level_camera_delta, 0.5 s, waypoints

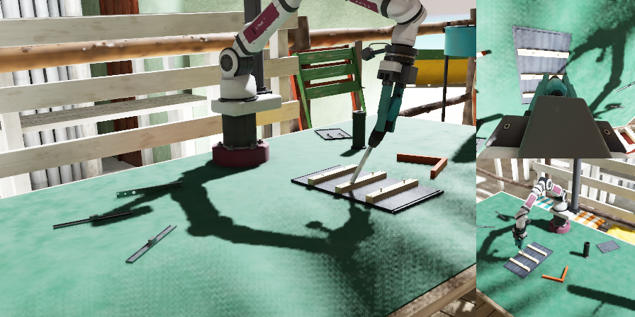R 311 235 1073, -21 97 -10, -76 -23 -61, 27. Camera 396, -1 26 96, 100 5 0

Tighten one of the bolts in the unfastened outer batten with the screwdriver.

R495464473490497473473
